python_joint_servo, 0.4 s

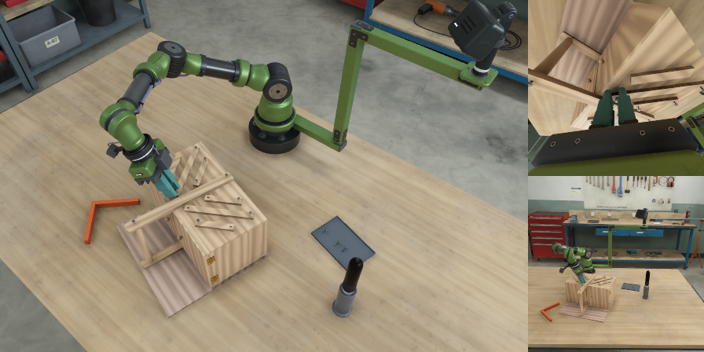R joints 43 67 93 75 -89 119 -124, 455 40 950, -18 30 -94, -87 -50 0, 13. Camera 813 622 1745, -50 -41 -76, -63 77 0
arm.servo_j([0.755, 1.173, 1.628, 1.313, -1.548, 2.083, -2.156])
arm.gripper.move(0.013)

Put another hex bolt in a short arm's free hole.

arm.servo_j([0.751, 1.148, 1.628, 1.301, -1.542, 2.098, -2.165])
